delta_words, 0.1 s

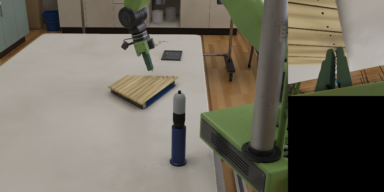R 20 560 1572, 29 96 -3, 13 0 99, 6. Base. Camera 1381, -1 39 92, 100 2 0

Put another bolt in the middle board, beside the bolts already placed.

R down 4 near 4 tipnear 1 tipright 1 close 6 B500500500
